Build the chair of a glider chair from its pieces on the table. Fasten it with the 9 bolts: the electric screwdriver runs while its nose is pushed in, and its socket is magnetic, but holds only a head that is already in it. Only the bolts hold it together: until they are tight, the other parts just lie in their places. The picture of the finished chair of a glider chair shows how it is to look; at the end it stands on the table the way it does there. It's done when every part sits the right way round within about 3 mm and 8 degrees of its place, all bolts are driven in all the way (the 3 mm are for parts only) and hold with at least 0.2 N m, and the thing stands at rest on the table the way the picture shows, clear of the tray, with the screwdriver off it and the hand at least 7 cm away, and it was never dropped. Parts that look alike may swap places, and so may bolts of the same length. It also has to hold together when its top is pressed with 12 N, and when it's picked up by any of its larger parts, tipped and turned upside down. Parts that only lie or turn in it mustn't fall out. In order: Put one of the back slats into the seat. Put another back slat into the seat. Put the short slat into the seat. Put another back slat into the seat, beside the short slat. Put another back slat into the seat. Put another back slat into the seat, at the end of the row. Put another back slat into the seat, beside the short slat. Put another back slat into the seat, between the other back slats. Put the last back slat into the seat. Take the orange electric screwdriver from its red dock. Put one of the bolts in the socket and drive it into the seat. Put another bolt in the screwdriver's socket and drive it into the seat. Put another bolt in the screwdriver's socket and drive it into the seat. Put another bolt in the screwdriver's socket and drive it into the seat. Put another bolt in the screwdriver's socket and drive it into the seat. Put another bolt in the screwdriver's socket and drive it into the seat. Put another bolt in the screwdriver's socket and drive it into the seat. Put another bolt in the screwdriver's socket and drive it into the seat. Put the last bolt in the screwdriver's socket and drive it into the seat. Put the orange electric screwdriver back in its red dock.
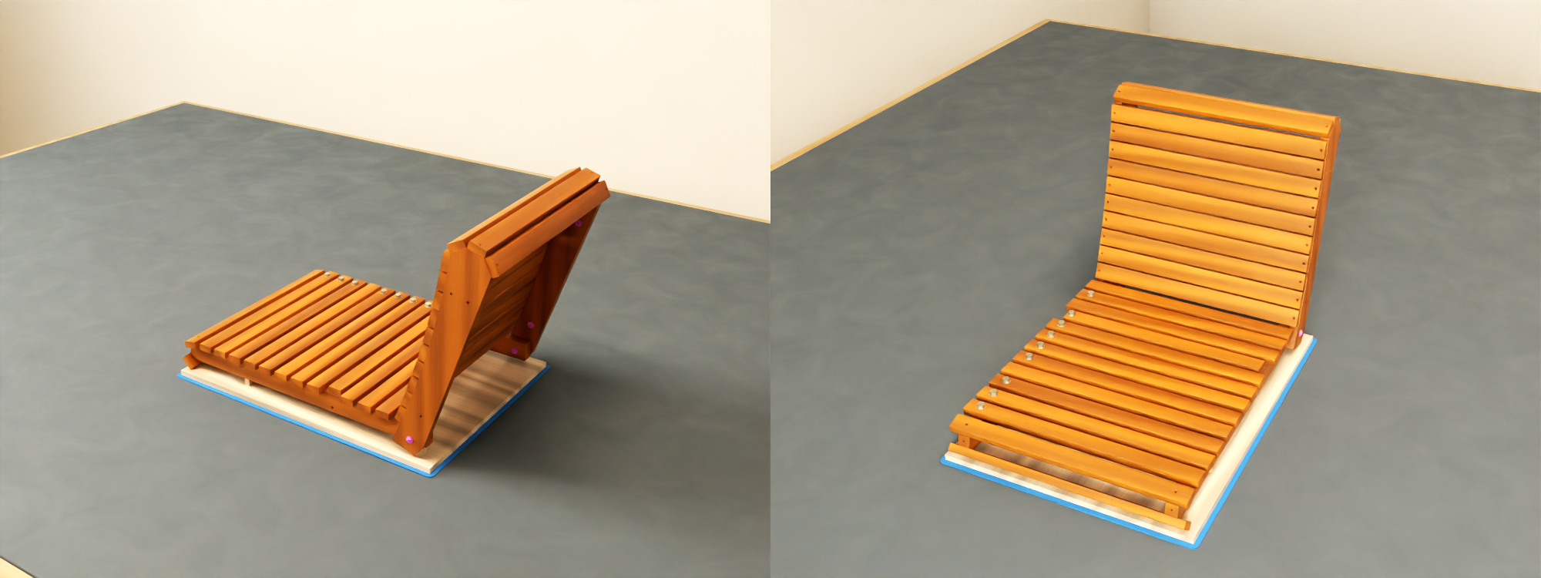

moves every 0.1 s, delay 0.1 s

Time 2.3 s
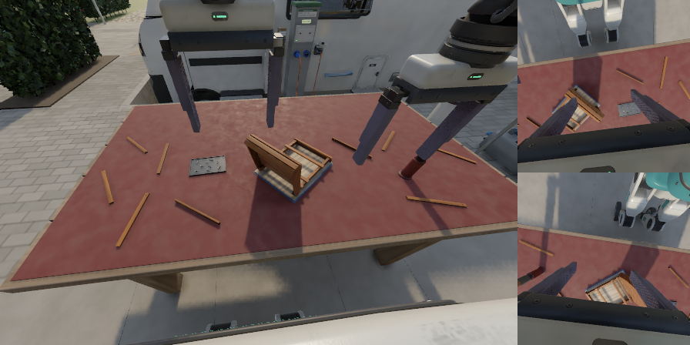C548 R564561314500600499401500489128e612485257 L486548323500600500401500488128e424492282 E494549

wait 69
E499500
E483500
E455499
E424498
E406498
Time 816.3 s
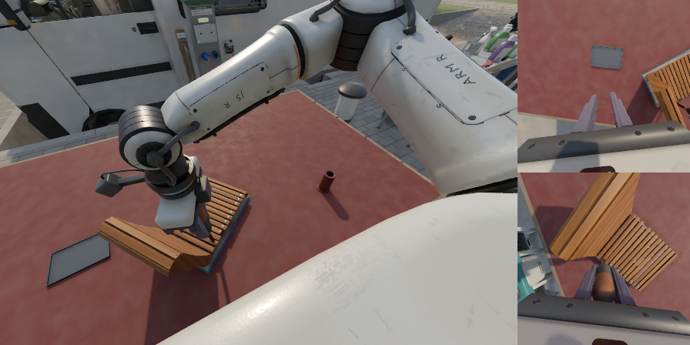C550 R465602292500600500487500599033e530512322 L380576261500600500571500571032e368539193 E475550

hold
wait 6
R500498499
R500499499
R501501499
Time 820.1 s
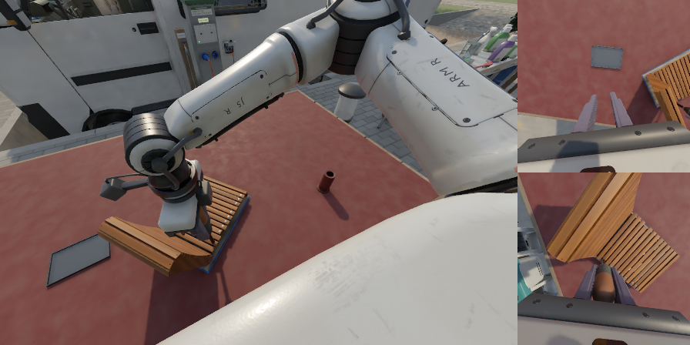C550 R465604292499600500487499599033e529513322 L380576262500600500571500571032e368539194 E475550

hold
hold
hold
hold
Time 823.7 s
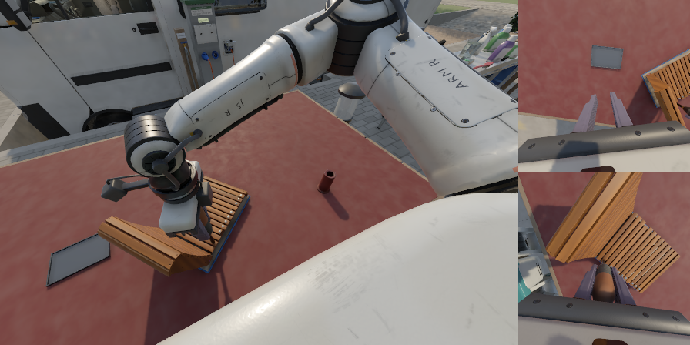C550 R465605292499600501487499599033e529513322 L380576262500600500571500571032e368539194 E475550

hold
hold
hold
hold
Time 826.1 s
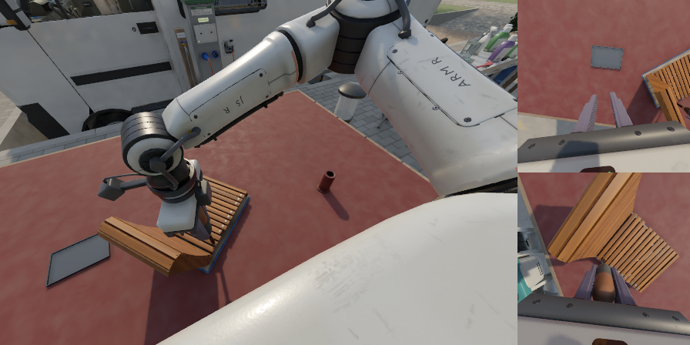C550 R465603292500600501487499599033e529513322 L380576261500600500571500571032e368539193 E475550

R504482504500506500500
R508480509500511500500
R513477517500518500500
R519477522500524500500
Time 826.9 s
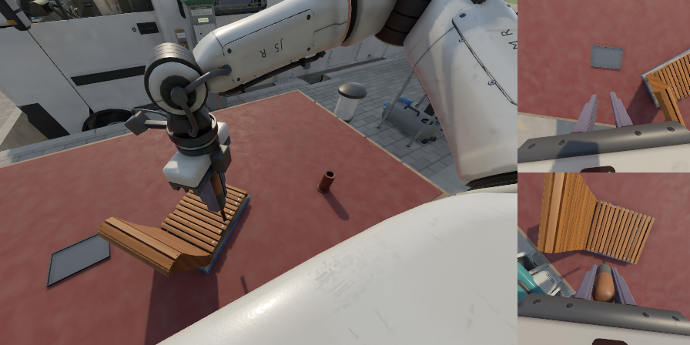C550 R476588304500600500531500595033e546504323 L380576262500600500571500571032e368539193 E475550

R505496505500505500500
hold
hold
hold
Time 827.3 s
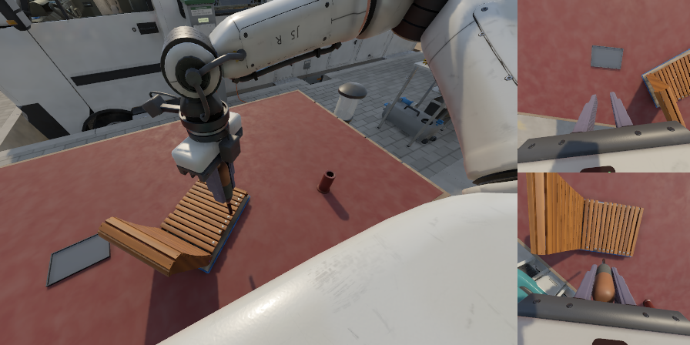C550 R478586307500600500540500592033e550503323 L380576261500600500571500571032e368539193 E475550

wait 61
R500498500
R501496501500501500500
R505492503500503500500
R511489505500507500500
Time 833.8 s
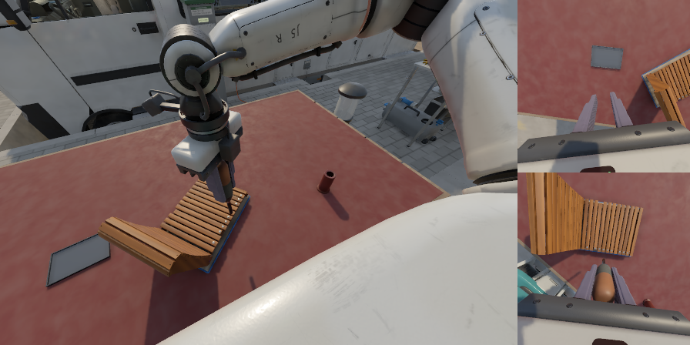C550 R479585307500600500541500591033e550503323 L380576261500600500571500571032e368539193 E475550

R522488509500512500500
R532488515500517500500e536494495
R540490519500521500500
R544491521500523499500
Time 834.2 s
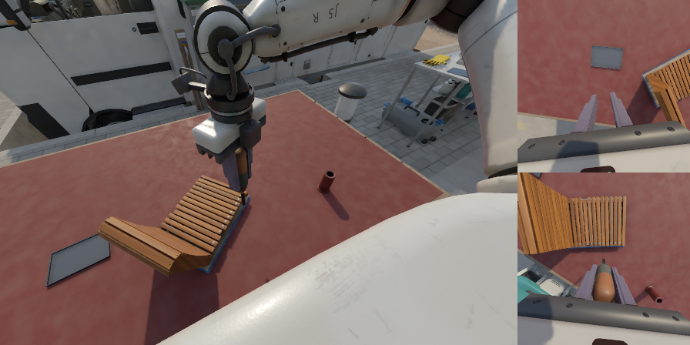C550 R492580313499600500562500578033e566501321 L380576261500600500571500571032e368539193 E475550

R546494522500524499500
R545496522500524499500
R545498522500524499500e542508486
R546499522500524499500
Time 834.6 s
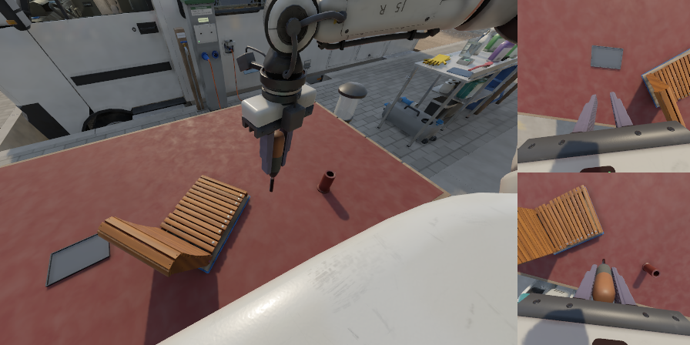C550 R512578322500600500586500551033e586504316 L380576261500600500571500571032e368539193 E475550

R546500523500524499500
R546501523500524499500
R546501523501524499500e533516482
R547502524501524499500
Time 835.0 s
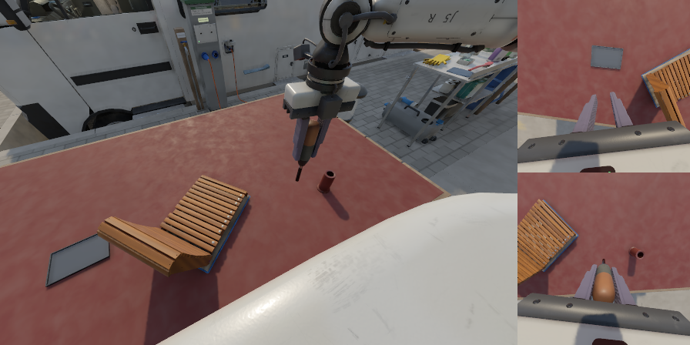C550 R532579332500600500599500517033e603512308 L380576262500600500571500571032e368539193 E475550

R546504525500525499500
R545506524500524499500
R542509521500522499500
R537511517501520499500
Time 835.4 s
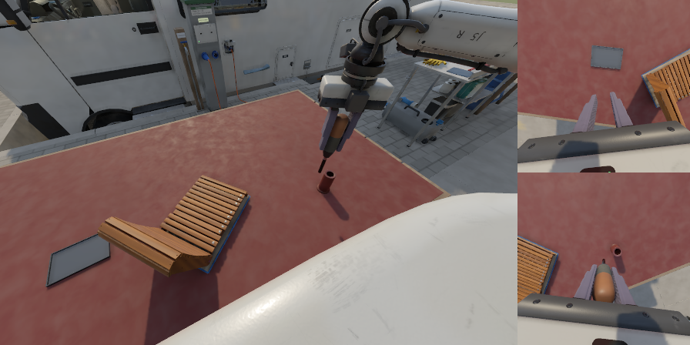C550 R549582341500600500599500485033e611519303 L380576261500600500571500571032e368539193 E475550

R528512513501515499500
R518511509500510499500
R509508505500505499500
R502505501
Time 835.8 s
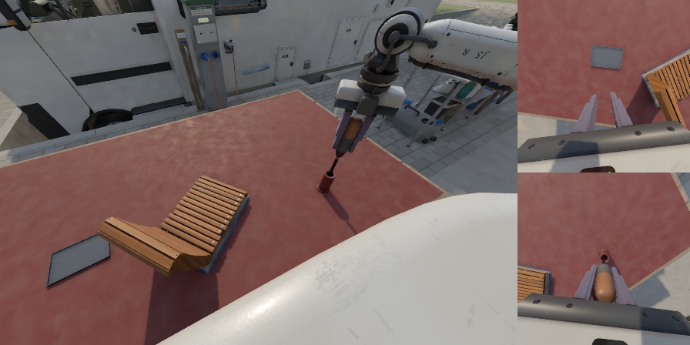C550 R559587346500600499594499465033e616525298 L380576261500600500571500571032e368539193 E475550

hold
hold
R500499500
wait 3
R500501500
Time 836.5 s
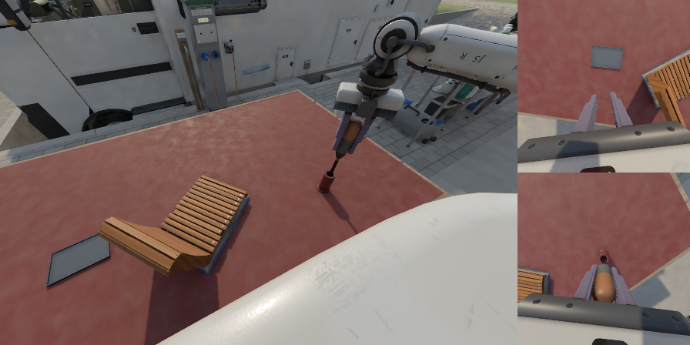C550 R559588346501600500594499465033e616526298 L380576261500600500571500571032e368539193 E475550

R500505500
R500512499
R500521499
R499527499
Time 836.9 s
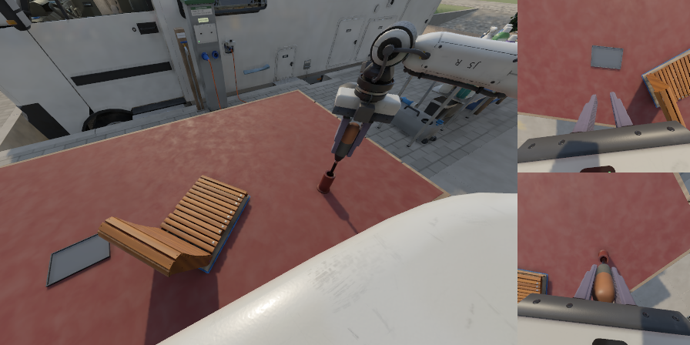C550 R559592346501600500594499465033e616526298 L380576262500600500571500571032e368539193 E475550

R500529500
R500527499
R500522499
R500516499
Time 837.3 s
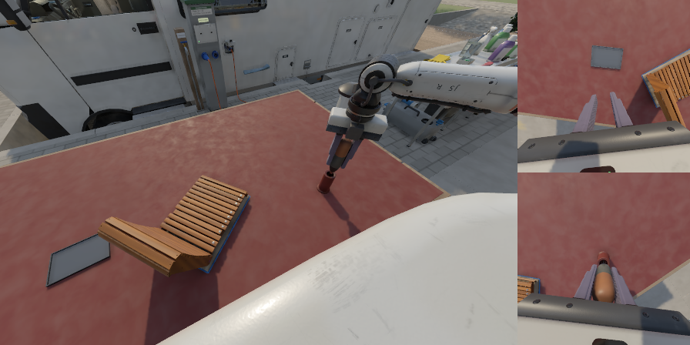C550 R559605345501600499594499465033e616529298 L380576261500600500571500571032e368539193 E475550

R500511500
R500506500
R500503501
R500501501
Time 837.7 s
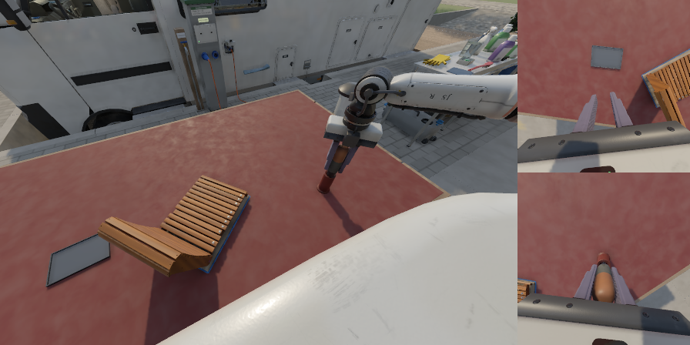C550 R559610346501600500594499465033e616530299 L380576261500600500571500571032e368539193 E475550

R500500500
hold
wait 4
R500500500
R500501500
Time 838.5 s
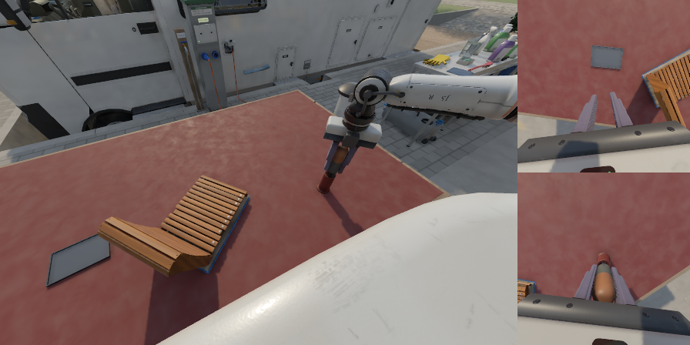C550 R560610346501600500594499465033e616530299 L380576261500600500571500571032e368539193 E475550

R500502500
R500502500
R500502499e501506499
R500502499
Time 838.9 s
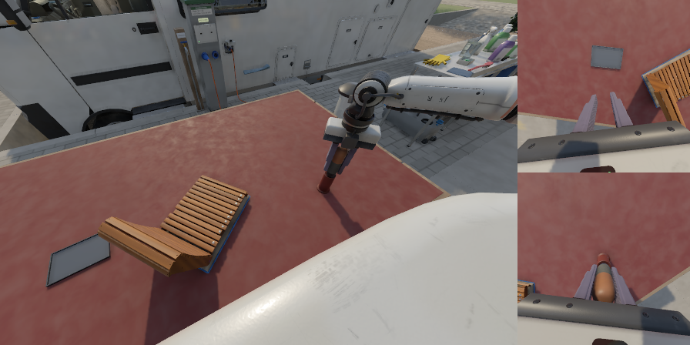C550 R560611346501600500594499465033e616530299 L380576261500600500571500571032e368539193 E475550

hold
hold
hold
hold
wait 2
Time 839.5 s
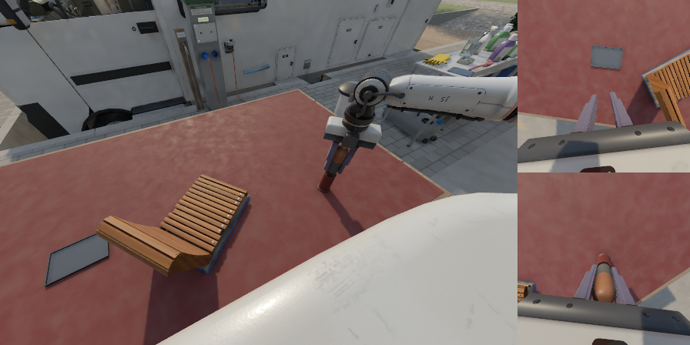C550 R560610346501600500594499465033e616530299 L380575262500600500571500571032e368539194 E475550

R500501498499501500529
hold
hold
hold
hold
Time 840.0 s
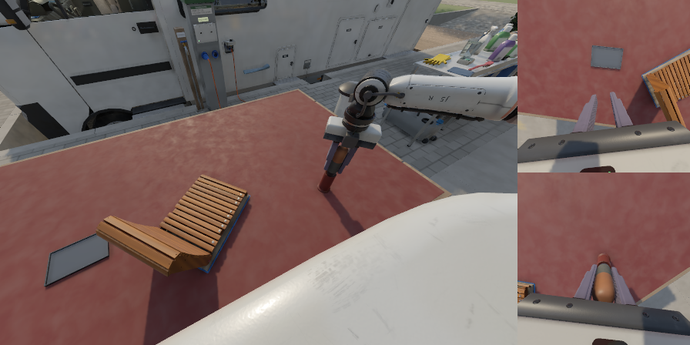C550 R560610346501600500593499464041e616530299 L380575262500600500571500571032e368539194 E475550

R500501500500500500500
hold
hold
R500499500
R500495501
